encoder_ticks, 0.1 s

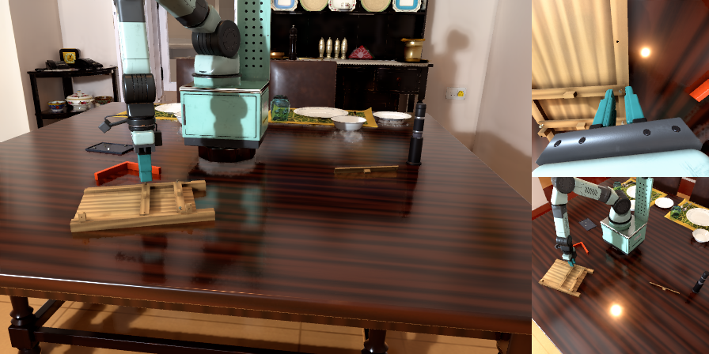R joints 27 52 16 118 -48 17 -89, 396 -131 52, 0 0 -100, -89 -46 0, 20. Camera 1436 313 429, -94 -12 -33, -13 99 1
2361,2636,2228,3389,1504,2238,1040,20

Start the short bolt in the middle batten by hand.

2408,2649,2284,3389,1406,2271,856,20
